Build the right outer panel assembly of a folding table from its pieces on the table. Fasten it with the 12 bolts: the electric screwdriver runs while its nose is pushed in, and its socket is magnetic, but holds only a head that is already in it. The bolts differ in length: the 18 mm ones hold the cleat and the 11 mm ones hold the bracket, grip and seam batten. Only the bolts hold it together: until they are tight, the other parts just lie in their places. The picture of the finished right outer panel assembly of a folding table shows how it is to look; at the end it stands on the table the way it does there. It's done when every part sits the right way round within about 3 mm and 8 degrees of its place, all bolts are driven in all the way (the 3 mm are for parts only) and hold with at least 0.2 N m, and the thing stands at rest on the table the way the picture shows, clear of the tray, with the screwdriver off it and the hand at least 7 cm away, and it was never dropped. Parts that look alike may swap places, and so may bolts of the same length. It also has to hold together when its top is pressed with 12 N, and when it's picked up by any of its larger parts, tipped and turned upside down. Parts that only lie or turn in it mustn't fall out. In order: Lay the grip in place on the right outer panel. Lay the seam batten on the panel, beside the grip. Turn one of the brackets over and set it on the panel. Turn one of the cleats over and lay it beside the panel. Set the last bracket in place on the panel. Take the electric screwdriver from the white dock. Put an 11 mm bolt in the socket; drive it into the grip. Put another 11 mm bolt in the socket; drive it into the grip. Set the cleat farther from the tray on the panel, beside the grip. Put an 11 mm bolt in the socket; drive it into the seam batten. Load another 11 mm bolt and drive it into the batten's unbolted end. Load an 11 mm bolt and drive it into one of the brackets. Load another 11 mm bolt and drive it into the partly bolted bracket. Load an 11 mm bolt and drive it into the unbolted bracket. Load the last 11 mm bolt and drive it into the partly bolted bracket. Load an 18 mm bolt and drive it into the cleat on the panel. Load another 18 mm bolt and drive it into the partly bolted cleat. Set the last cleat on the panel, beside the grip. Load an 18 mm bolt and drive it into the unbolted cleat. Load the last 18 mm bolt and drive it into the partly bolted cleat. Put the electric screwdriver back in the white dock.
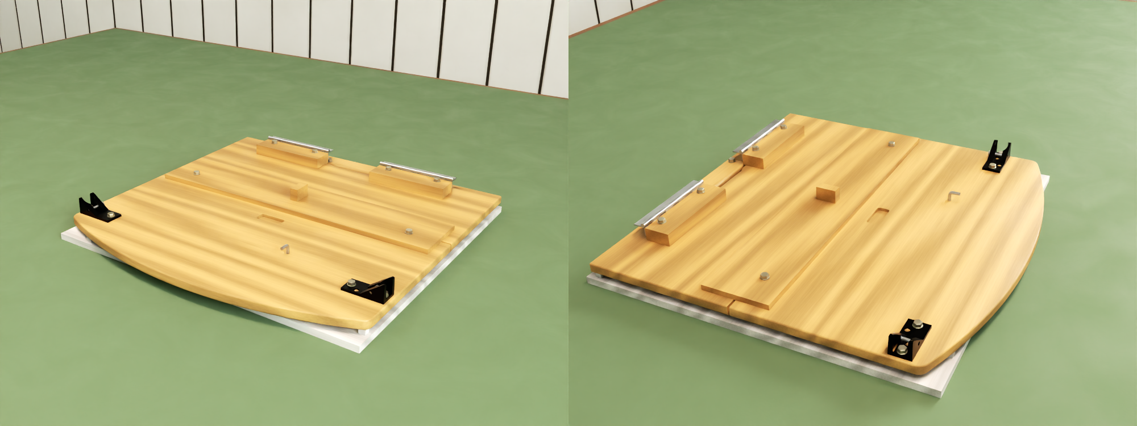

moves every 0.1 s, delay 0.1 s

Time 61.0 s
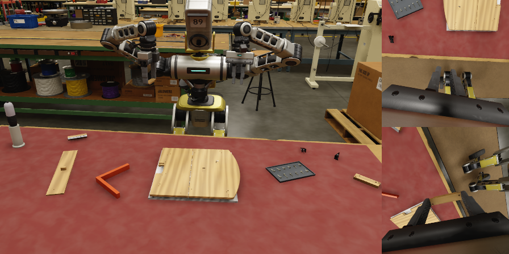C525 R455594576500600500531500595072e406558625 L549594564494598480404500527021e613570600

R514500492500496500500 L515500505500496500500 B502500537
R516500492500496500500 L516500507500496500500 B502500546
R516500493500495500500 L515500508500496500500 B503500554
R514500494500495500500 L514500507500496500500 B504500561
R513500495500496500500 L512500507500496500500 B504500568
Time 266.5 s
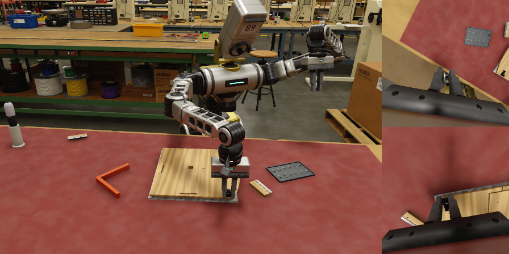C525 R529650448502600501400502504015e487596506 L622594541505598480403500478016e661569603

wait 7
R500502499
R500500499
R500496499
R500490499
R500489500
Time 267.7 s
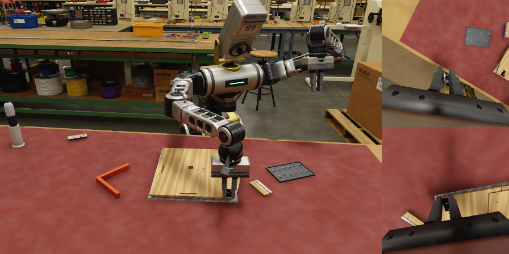C525 R529649448502600501400502504015e487596506 L622594541505598480403500477016e661569603

R500494501
hold
R500499500
hold
hold
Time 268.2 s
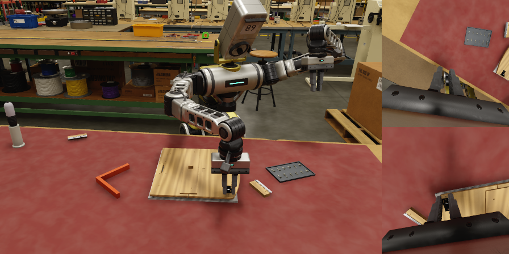C525 R529646448502600501400502504015e487594506 L622594541505598480403500477016e661569603

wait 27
R500501500
R500503500500500499500
R500506500
R500508499
R501508500
R501507500
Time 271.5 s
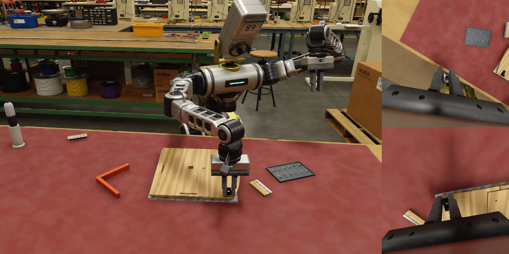C525 R529648448503600501400503504015e487596506 L622594541505598480403500478016e661569603

R500504500
hold
R500504500
hold
hold
R500503499
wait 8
R500502498
R501502498
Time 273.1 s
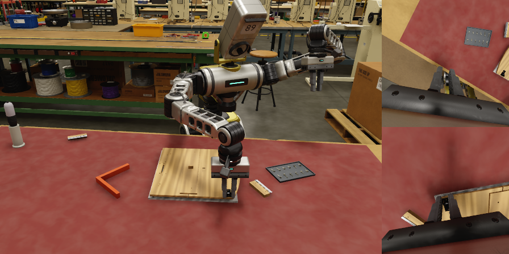C525 R529650448503600502400503504015e487596506 L622594541505598480403500477016e661569603

R501502499
R501503500
hold
hold
R500503500
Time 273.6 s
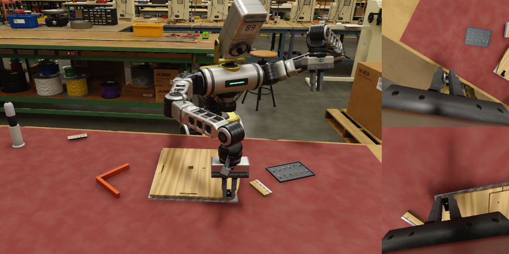C525 R529650448503600501400503504015e486596506 L622594541505598480403500477016e661569603

hold
R499503499
R500503498
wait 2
R500504499
hold
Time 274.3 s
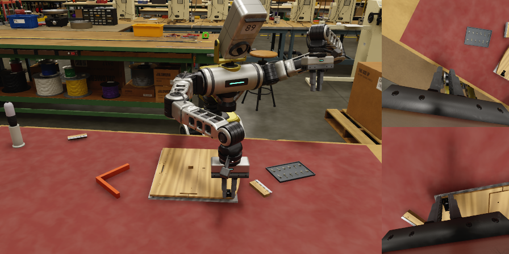C525 R529650448503600502400503504015e487596506 L622594541505598480403500478016e661569603

hold
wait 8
R500503498
R501503498
R502503499
R502503500
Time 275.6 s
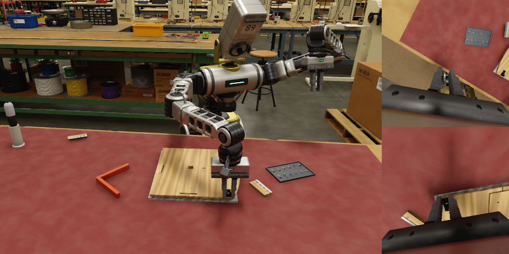C525 R529650448503600502400503504015e487596506 L622594541505598480403500478016e661569603

R501503501
R500502501
R499502501
R499502500
R498502499
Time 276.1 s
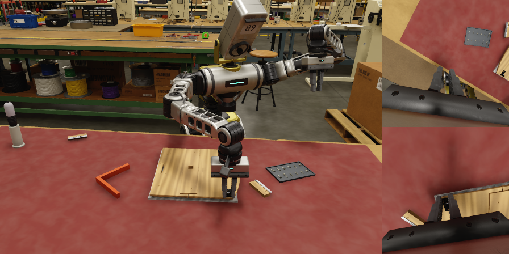C525 R529650448503600501400503504015e486596506 L622594541505598480403500477016e661569603

R499502498
R500502498
hold
R500503500
hold
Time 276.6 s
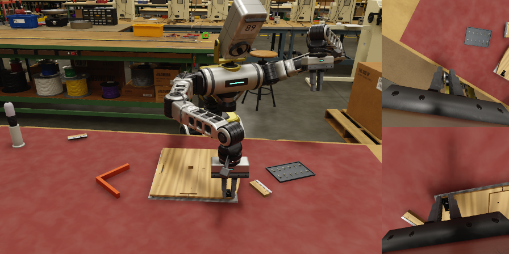C525 R529650448503600502400503504015e487596506 L622594541505598480403500478016e661569603

hold
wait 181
R500502500
R500500500500500500514
R500500500500500500510
hold
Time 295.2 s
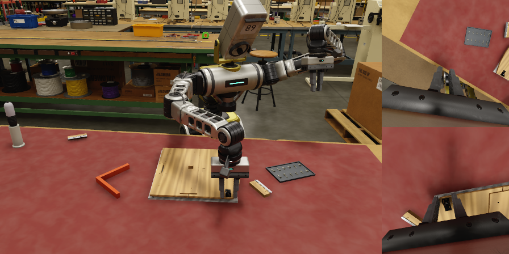C525 R529650448503600501400503504026e486596506 L622594541505598480403500477016e661569603

hold
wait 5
R500497500
R500494500
R500488499
R500482499
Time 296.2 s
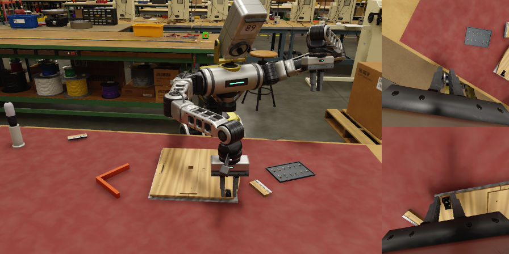C525 R529648448503600501400503504025e486596506 L622594541505598480403500478016e661569603

R500480499
R501483500
R501490500
R500496500
hold
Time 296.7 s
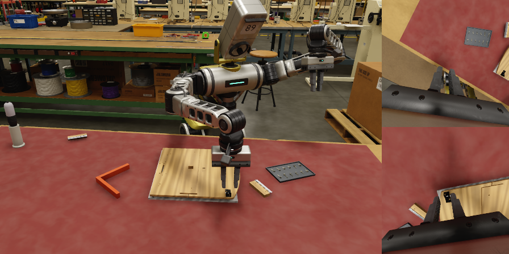C525 R530640448503600501400503504025e488592507 L622594541505598480403500477016e661569603

hold
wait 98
R500499500
R500499501
R500496505499498500500
R501489514498495499500
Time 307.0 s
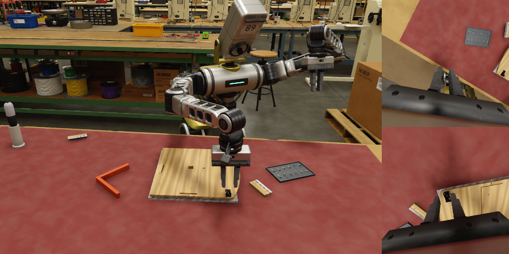C525 R529640448503600501400503504025e487592507 L622594541505598480403500477016e661569603

R503481523498493499500
R505474532497491499500e472486508
R506469538496488499500
R505468541496487498500
R505468540496487499500
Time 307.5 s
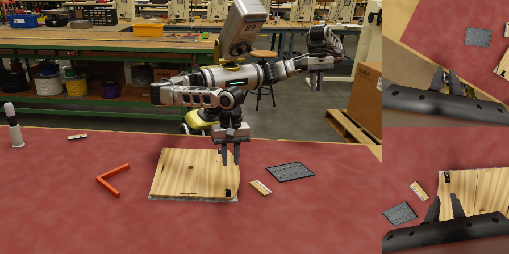C525 R531627464505600495401505487025e474586510 L622594541505598480403500478016e661569603

R505465542496487499500
R505464543496487499500
R503465543496487500500
R504467541496487500500
R506467540496488500500
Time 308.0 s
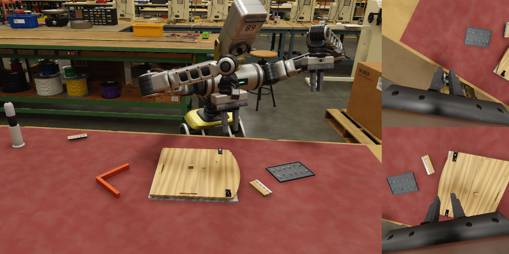C525 R533609486509599488407504463025e465580515 L622594541505598480403500477016e661569603

R506468539496488500500e499481507
R505473534497489500500e498477509
R504480527498492500500
R503489515499495500500
R501496506
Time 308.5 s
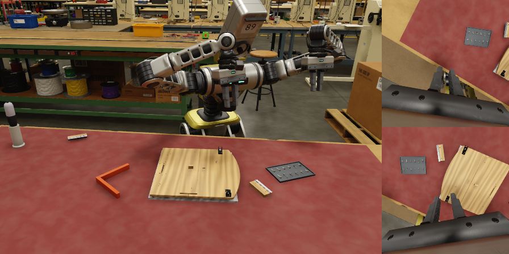C525 R535595504512598483415501447025e463571519 L622594541505598480403500477016e662569603

hold
R500499500500500500500
hold
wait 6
R501500500 L501500501 B495500505
R505500500500499500500 L503500504500499500500 B485500515
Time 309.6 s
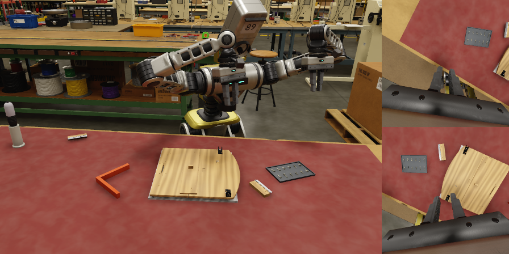C525 R535594504512598483416500446025e463570519 L622594541505598480403500477016e662569603

R512499501500497500500 L508499510499497500500 B472499527
R517499502499495500500 L511499515499496500500 B461499538
R519500502499495500500e515494498 L512499516500495500500 B452498548
R518500503500496500500 L511499516500495500500 B445497555
R515499503500496500500 L508499514500496500500 B439497560
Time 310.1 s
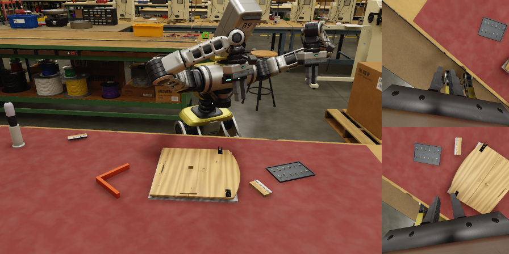C525 R547594520514598485427500432025e473569524 L627594570508598481408500462016e657571636

R512499503500496500500 L506500511500497500500 B435496564
R509500503 L505500509 B434496566
R505500502500499499500 L502500506500499500500 B435496565
L500500501 B439496561
R497500498500500500500 L499500496 B444497556
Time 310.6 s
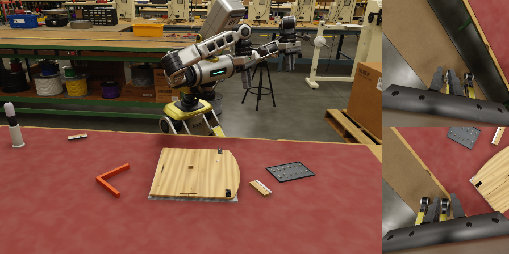C525 R558594557518598490449500414025e484567542 L619594628513598483422499437016e631573698

R493501495500502500500 L498500492501501500500 B452498549
R491501494500503500500 L497501489501503500500 B460498540
R488500492500503500500 L497501485500504500500 B471499530
R485500490500504500500 L497500482500504500500 B482500518
R484501489500505500500 L498500480500505500500
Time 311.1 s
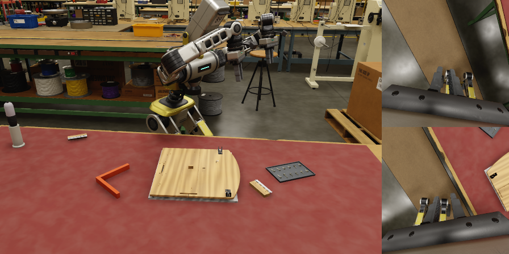C525 R552594580519598492461500408025e482568554 L603594659515598485432500427016e604572731

R483501489500505500500 L497500478500505500500 B499500493
R481500489500506500500 L496500478500505500500 B501500480
R480499490500506500500 L494500478500506500500e501493482 B499500468
R480500491500506500500 L494500479500506500500 B499500457
R480501492501505501500 L493500480500506500500 B498500446
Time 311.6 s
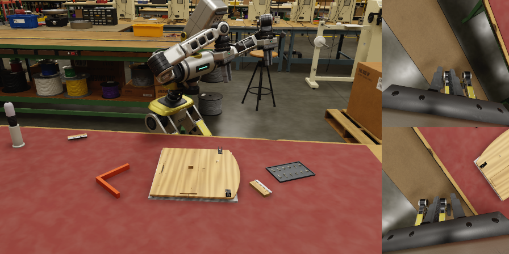C525 R537594573518598489449500414025e467571554 L599594644513598484422500437016e606569717

R481500494501505501500 L493501482500505500500 B498500437
R483500496500505500500 L492500484500504499500 B498500431
R486500498499504500500 L493499488500504499500 B498500426
R490500498500503500500 L495500491500503500500 B498500423
R493499500 L496500494 B499500423
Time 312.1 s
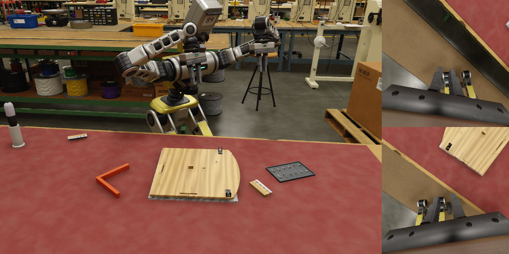C525 R501594565514598484424500436025e430573566 L583594612507598481406500466016e611567682

L498500497499501500500 B499500426
R501500500 L501500501499500500500 B499500430
R505500500500499500500 L504500504500499500500 B498500436
R508500498500498500500e505495499 L506500506500498500500 B499500444
R511500497500497501500 L509500508500497500500 B499500454
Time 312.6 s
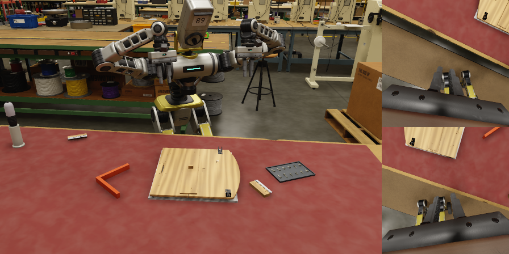C525 R470594568509598481409501459025e402574587 L562594590502598479400500493016e608567650

R515500497500496500500 L512500509500496500500 B499500465
R518500496500495500500 L515500510500495500500 B499500478
R519500495500495500500 L516500512500495500500 B501500490
R519500495500495500500 L515500511500495500500e509501515 B506500490
L508500505 B517500478
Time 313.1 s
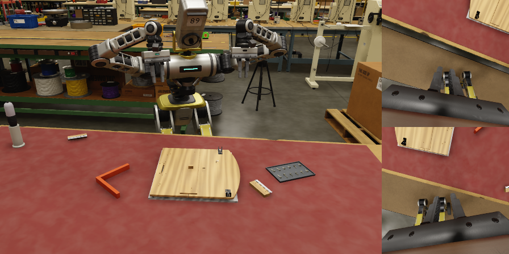C525 R466594569508598481407500463025e399571595 L558594588501598479400500497016e608569642

R494501501500502500500 L495500496500502500500 B530499461
R482501503500505500500 L486501488501505500500 B541498447
R479501506500506500500 L482501487501506500500 B548497437
R483500508500505500500 L484500490500505500500 B552497432
R489500506500504500500 L488500494500504500500 B552497432
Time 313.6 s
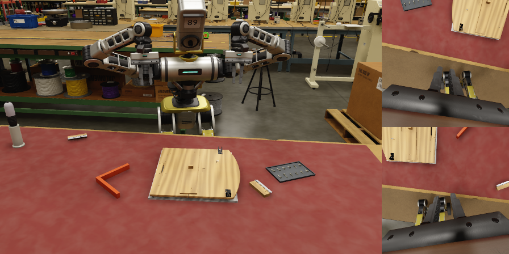C525 R450594559504598479402500481025e388572596 L545594561497598480401500516016e603568607

B548498437
R501500499500499500500 L502500501500499500500 B540498447
R508499495500497500500 L509500504499497500500 B530498461
R513499491500495500500 L515499506499495500500 B517499477
R517499488500494500500e510492487 L521499507500494500500
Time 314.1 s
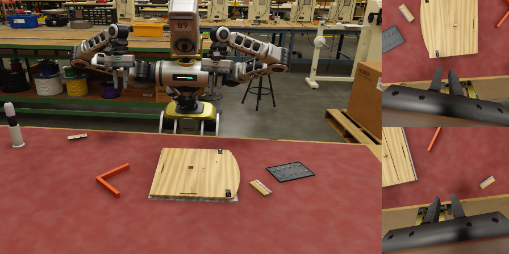C525 R429594548500598479400500504025e376573597 L520594528492598481407500538016e588568560

R519499488500494500500 L524499507500494501500
R516499490500495500500 L519500506500495500500
R508501493 L510500503500497500500
R503501497500499500500 L503500501
hold
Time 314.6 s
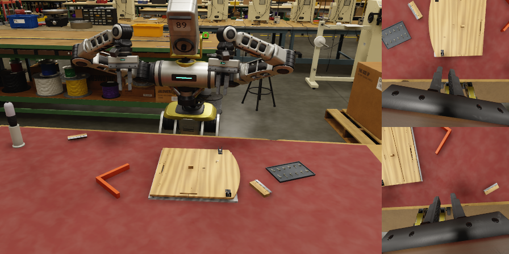C525 R435594542501598480400500496025e381570591 L528594529494598480405500530016e594570562

hold
hold
L500500500
L501500500
L500500500
hold
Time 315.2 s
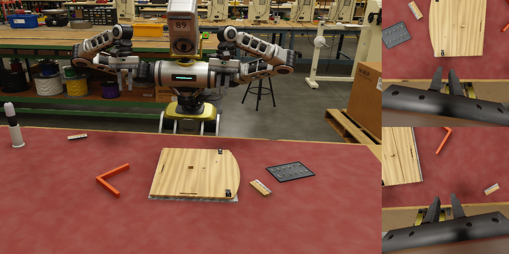C525 R435594542501598480400500496025e381570591 L529594529493598480405500530016e594570562

hold
hold
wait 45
R500500500500500500537
R498500500500501500500
R492500500500503500500
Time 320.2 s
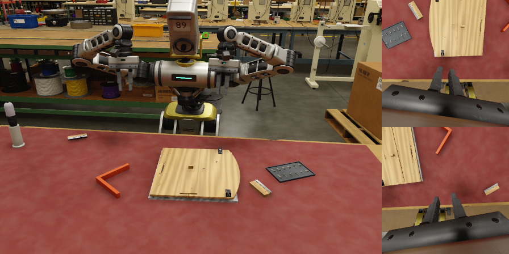C525 R435594542501598480400500496043e381570591 L528594529493598480405500530016e594570562

R480501501501508501500e494500511
R468502501501512502500e491498518
R457502500501517502500
R450503500501520502500e487506521
R446504500501521502500e488504523
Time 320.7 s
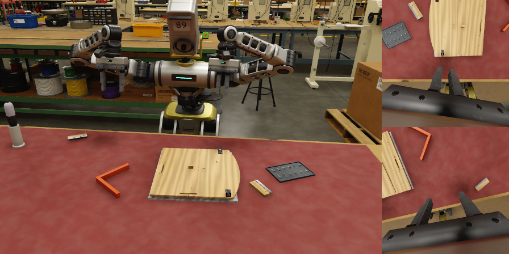C525 R420595542495598481402498517062e377570597 L528594529493598480405500530016e594570562

R445503501500521503500
R445503501499521503500
R445505500499521504500
R446505500499521504500e494507513
R446504501498521504500
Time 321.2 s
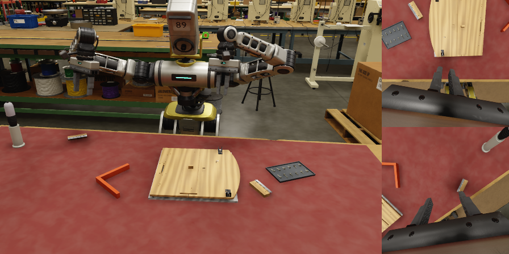C525 R390597542483597485416494554062e371575607 L528594529493598480405500530016e594570562

R445502501497521504500
R445503501497521504500
R446503500497521505500
R447502500496521505500
R447503500495520505500
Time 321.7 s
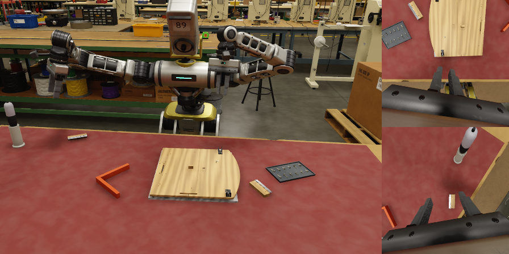C525 R360599542472595490444492582062e368579612 L528594529493598480405500530016e594570562

R446504501495520505500
R447503500495520505500e501498497
R450502500495519505500
R457501500495516505500
R467502499496512504500
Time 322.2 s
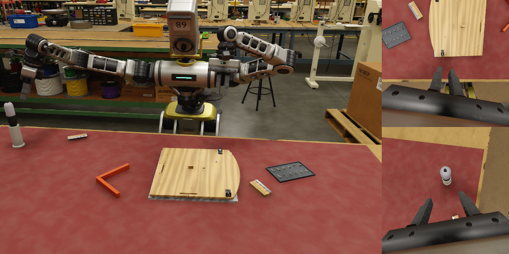C525 R332601542462592494478497597062e369579610 L528594529493598480405500530016e594570562

R482500499497507503500
R493499499
hold
R499500499
hold
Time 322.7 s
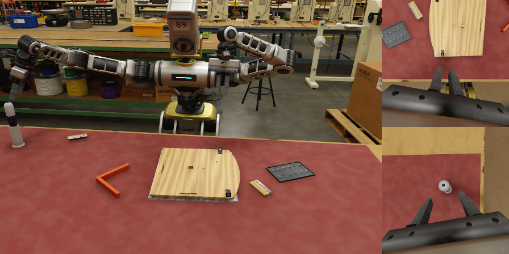C525 R325601542458591494487500599062e369579608 L528594529493598480405500530016e594570562

hold
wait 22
R499502500
R495507500
R491516499
R488523499
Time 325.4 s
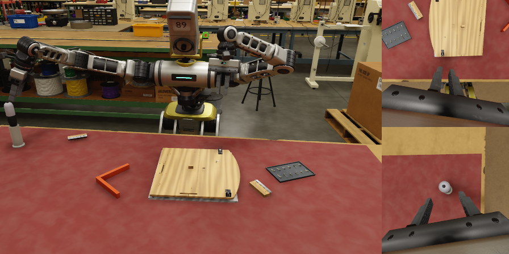C525 R324603542458591494486500599062e369579608 L529594529493598480405500530016e594570562

R487526499
R487527500
R486528500
R487527500
R488525499
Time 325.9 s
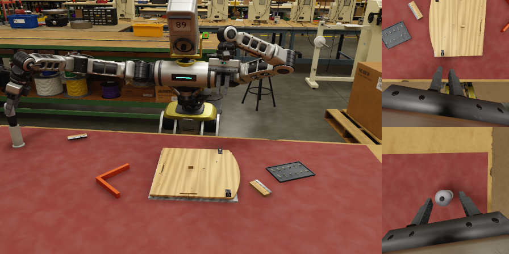C525 R317618541458591494487500599062e368584609 L528594529493598480405500530016e594570562

R491520498
R495511498
R499504499
hold
hold
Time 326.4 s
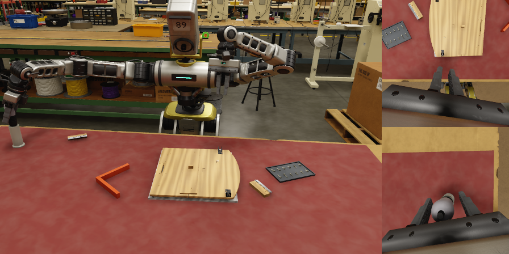C525 R314625541458591494486500599062e367587608 L528594529493598480405500530016e594570562

hold
R500499500500501500497
R500500500500501500508
R500500500500500500497
hold
hold
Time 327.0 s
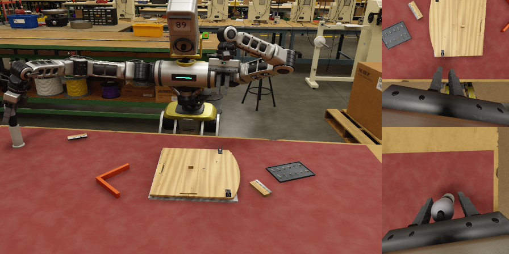C525 R314625541458591495487500599056e367587608 L528594529493598480405500530016e594570562

R500500500500500500497
hold
R500500500500500500497
hold
R500500500500500500497
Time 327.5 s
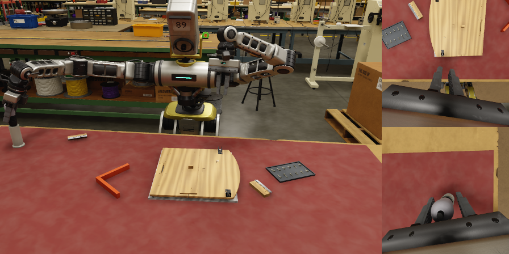C525 R314625541458591494487500599050e367587608 L528594529493598480405500530016e594570562

hold
R500500500500500500497
hold
R500500500500500500497
hold
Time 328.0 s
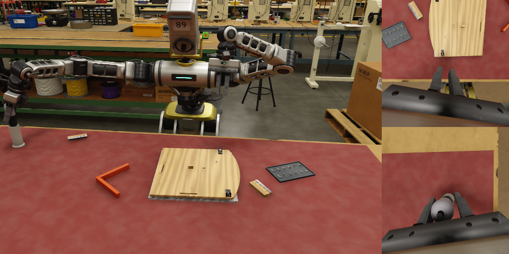C525 R314625541458591494487500599041e367587608 L528594529493598480405500530016e594570562

R500500500500500500497
hold
R500500500500500500497
hold
R500500500500500500497
